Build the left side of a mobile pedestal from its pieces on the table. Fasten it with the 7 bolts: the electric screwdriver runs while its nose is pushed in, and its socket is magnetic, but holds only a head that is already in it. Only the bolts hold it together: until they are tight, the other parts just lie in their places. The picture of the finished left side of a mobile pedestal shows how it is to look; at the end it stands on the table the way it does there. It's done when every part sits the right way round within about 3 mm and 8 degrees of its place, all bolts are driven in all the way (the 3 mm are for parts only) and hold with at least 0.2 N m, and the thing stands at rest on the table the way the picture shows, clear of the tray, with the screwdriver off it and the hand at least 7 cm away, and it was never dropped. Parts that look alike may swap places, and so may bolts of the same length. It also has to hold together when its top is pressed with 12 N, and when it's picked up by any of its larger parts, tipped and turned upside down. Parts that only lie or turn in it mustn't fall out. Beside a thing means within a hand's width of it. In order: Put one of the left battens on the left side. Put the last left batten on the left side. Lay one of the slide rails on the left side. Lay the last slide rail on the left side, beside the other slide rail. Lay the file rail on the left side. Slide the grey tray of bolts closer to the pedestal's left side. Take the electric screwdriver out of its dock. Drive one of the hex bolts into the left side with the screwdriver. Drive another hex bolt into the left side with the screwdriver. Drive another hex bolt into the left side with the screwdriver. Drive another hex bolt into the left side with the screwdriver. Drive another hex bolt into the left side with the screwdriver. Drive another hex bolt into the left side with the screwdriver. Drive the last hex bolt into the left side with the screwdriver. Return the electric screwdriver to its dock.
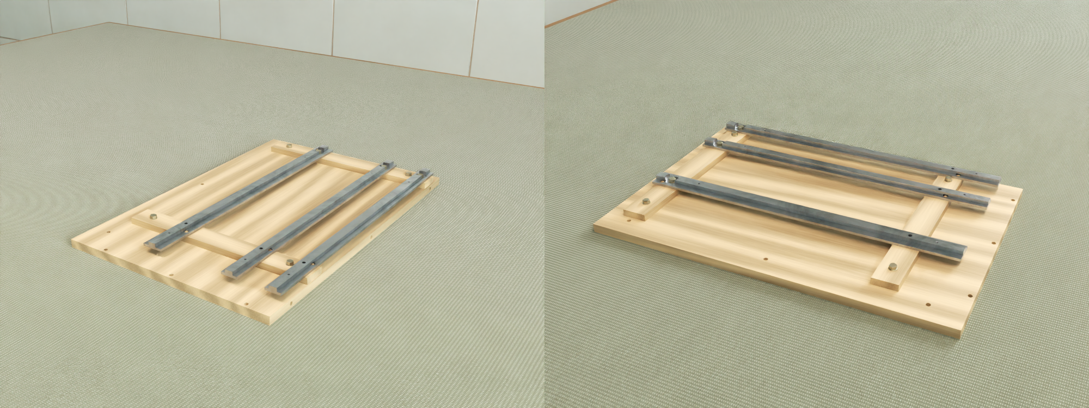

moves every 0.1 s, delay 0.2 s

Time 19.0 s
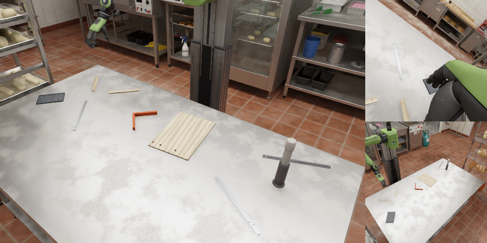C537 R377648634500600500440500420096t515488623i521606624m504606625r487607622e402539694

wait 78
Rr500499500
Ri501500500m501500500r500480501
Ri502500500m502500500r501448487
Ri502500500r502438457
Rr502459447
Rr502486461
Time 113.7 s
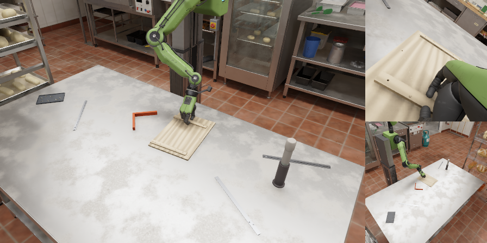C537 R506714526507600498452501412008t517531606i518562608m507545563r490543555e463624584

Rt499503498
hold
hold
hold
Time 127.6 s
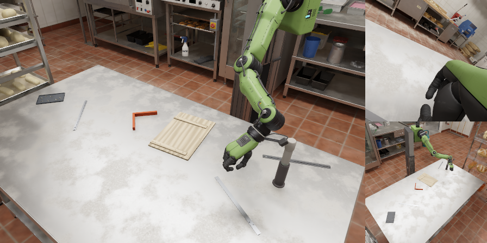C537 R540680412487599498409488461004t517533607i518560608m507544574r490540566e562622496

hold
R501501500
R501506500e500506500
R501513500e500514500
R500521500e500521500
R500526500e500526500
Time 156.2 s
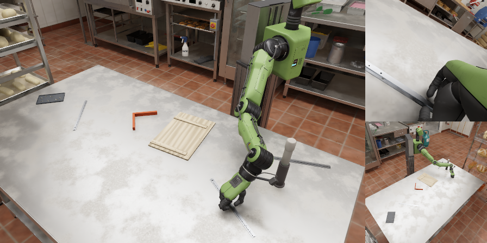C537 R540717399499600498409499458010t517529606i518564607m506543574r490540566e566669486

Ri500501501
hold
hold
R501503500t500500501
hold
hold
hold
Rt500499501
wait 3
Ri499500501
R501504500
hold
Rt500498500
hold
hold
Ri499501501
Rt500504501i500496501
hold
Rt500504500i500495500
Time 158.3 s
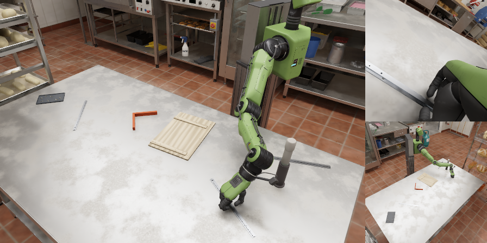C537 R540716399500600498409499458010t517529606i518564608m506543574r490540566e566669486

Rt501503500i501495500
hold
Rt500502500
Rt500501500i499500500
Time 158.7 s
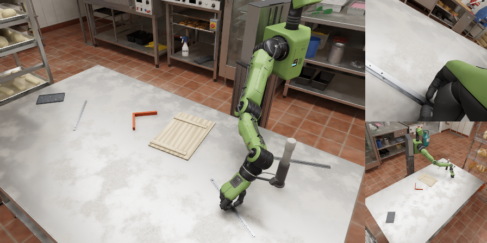C537 R540716399500600498409499458003t518533606i519559608m506543574r490540566e566669486

Rt500500499i500498499
Rt501503498i501496498m500500497r500500497
Rt501504498i501494498
Rm500500497r500500497
Rt500505498i501493498m500500497r500500497
Rm500500497
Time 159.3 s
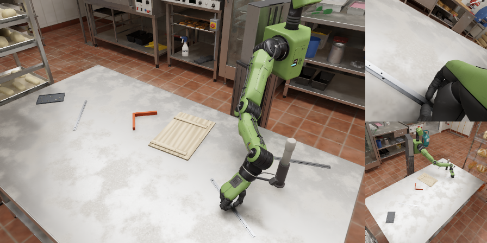C537 R540717399500600498409499458003t518533606i519559607m506544571r490541563e566669486

R500499501m500500497r500500497
R501493501m500500497r500501497e500490500
R500483500m500500497e501480500
R500473500m500500497r500501497e501472500
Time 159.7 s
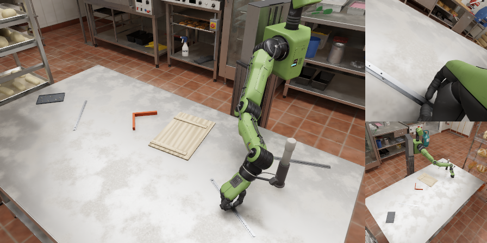C537 R540716399499600499409499458003t518533607i519558608m506544568r490541560e566668486

R501469501m500500497r500501498e500469500
R501467500m500501498e500466500
R500466500r500501499e500463501
R500466501m500501499e501461501
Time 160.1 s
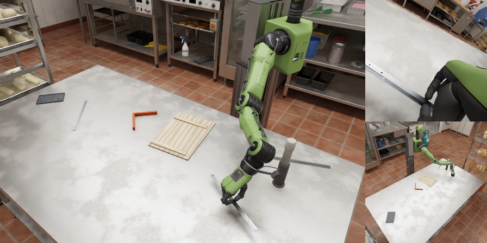C537 R540705399500600499409499458003t518533607i519558608m506544564r490542556e566657485

R500468501e501461502
R500473501e501463503
R500480501e502467503
R501488501e502475503
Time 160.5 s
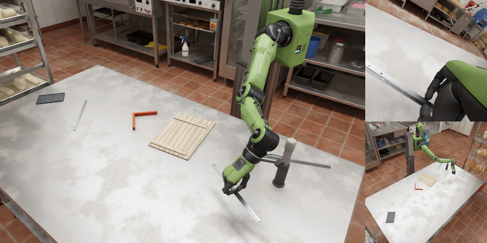C537 R540692399500600500409500458003t518533607i519558608m506545563r490543556e565646485

R501495501i501494496e502484503
hold
hold
hold
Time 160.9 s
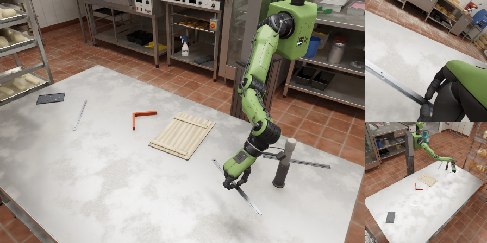C537 R540687399500600499409499458003t518533607i519558608m506545562r490543556e566639486

hold
Ri501494497
hold
hold
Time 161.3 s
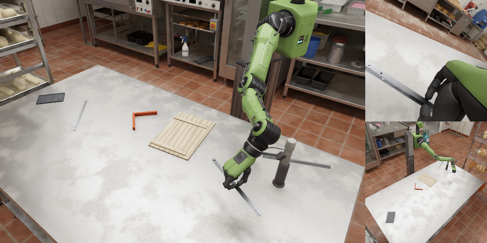C537 R540688399500600499409499458003t518533607i519558608m506545562r490543556e566639486

R499499501 B500500496
R492499502500502501500 B500500485
R480500506501504501500 B500500471
R467500509501506501500 B500500457
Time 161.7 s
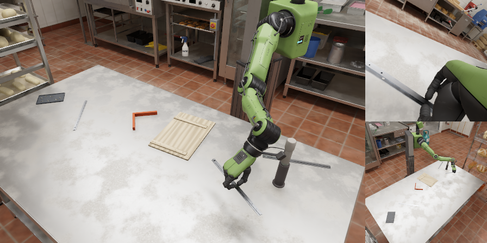C537 R538688400499600499409499459003t518533607i519558608m506545562r490543556e564639487

R461500512501507501500 B500500446
R462501514501507501500 B500500436
R467500515501506500500 B500500429
R474500514501505500500 B500500424
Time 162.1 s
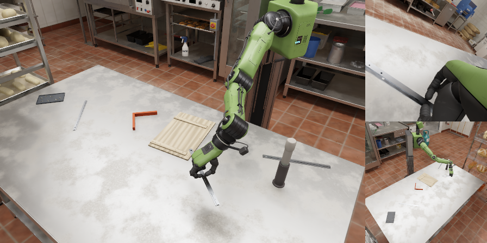C537 R501688418498600501402498479003t518533607i519558608m506545562r490543556e545635497

R480499513501503500500 B500500422
R488499509500502500500 B500500422
B500500425
R503499499 B500500430
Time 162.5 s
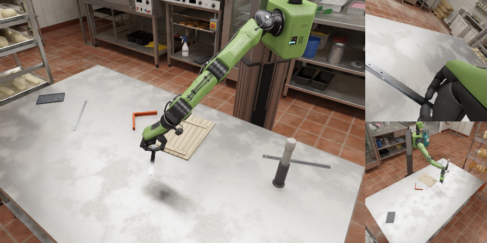C537 R457689457499600504400499508003t518533607i519558608m506545562r490543556e524631517

R509499492500498501500 B500500438
R515499485500497501500 B500500448
R519498479499496501500 B500500460
R523497473499494501500 B500500473
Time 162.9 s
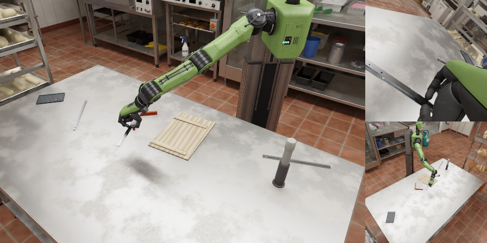C537 R435689490499600503403498526003t518533607i519558608m506545562r490543556e512633536

R526498469499493500500 B500500486
R526498468498493500500
R523498472498494499500
R516498481499495499500
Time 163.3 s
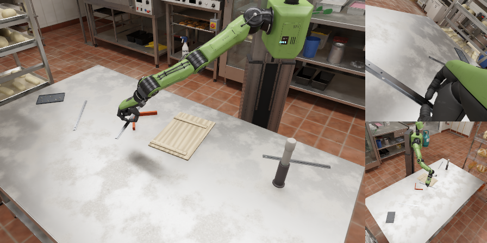C537 R437688492498600501403498525003t518533607i519558608m506545562r490543556e513638541

R509498490
R503499496499499500500
hold
hold
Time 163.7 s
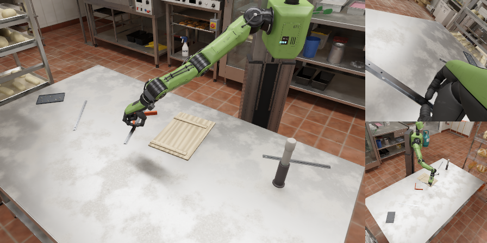C537 R443687485499600500402499519003t518533607i519558608m506545562r490543556e515639540

hold
hold
hold
hold
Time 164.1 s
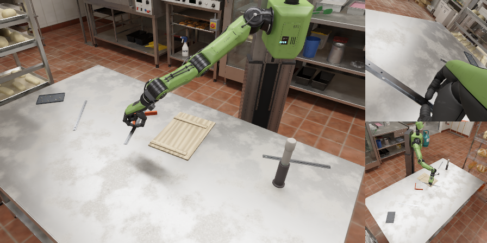C537 R443688484499600499402499519003t518533607i519558608m506545562r490543556e515639539

hold
hold
hold
hold
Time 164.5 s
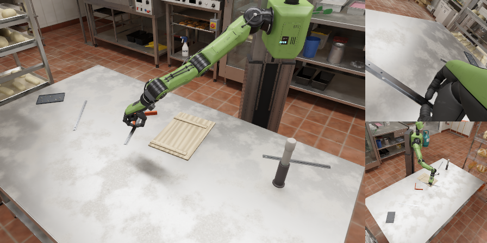C537 R443688484499600499402499519003t518533607i519558608m506545562r490543556e515639539

hold
Rt501506496
hold
hold
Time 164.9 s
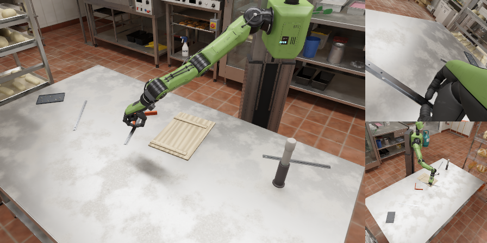C537 R443688484499600499402499519003t518533607i519558608m506545562r490543556e515639539

Rt500506497
hold
R503500499
R508502496500499500500
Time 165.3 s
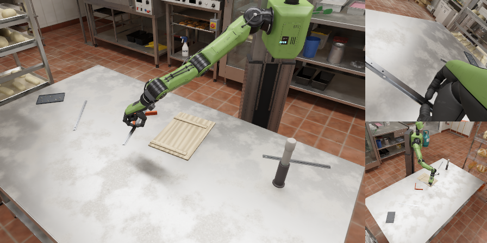C537 R443688484499600499402499519003t518533607i519558608m506545562r490543556e515639539

R513504493500498500500
R517505491500497500500
R522507491501496500500
R528509492501495500500
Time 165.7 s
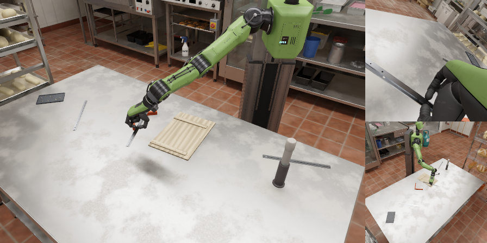C537 R448689482499600499401499516003t518533607i519558608m506545562r490543556e516642540

R535510492501494500500
R541510492501492500500
R545509493501491500500
R548508495501490500500
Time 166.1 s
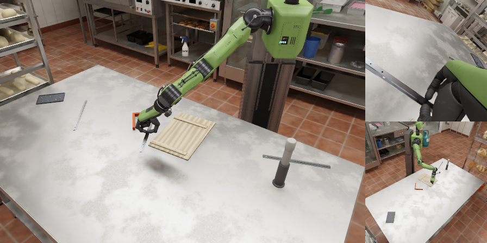C537 R462693479498600501400498508003t518533607i519558608m506545562r490543556e520650544

R548506499500490500500
R547504503500490500500
R545502508501489500500
R543502512501489501500
